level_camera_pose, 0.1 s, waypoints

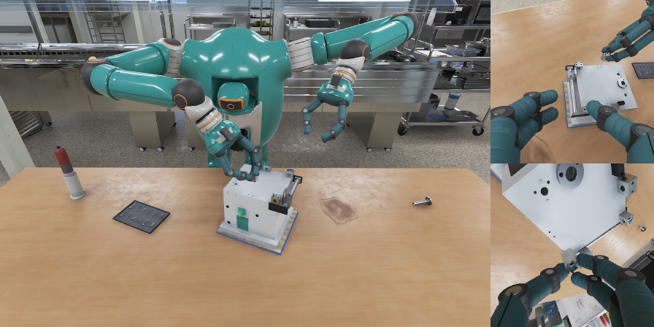R 15 381 559, 60 78 -16, 68 -40 61, 4, tips 0 -12 146, 12 13 147, -12 6 146. L 189 311 641, -43 74 -52, -83 -10 55, 33, tips 0 25 145, 12 -25 146, -12 -24 147. Base. Camera 607, 0 54 84, 100 0 0
R504595390560578484568460561004t500500500i500500500m500500500 L547578410457574448417490555033t500500500i500500500m500500500 B500500500

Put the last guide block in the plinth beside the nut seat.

R503604389556581483567468567001t500505497i500494498m500499500 L571581414469588463416493554033 B500501500
